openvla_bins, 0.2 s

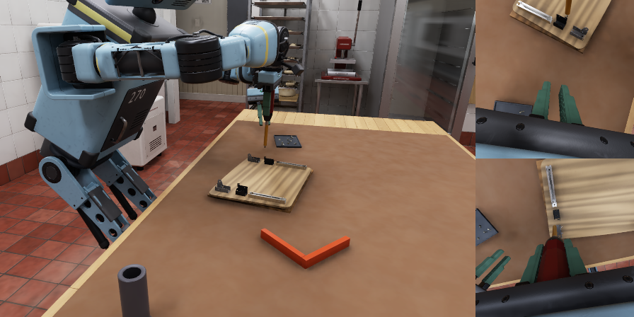R 92 -149 1088, -4 91 41, -31 38 -87, 31. L 96 -131 1269, 4 99 -14, -99 6 12, 16. Base. Camera 426, 2 -94 -35

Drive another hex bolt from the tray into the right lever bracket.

132 138 132 118 119 121 1 145 127 149 150 146 126 36 128 128 128
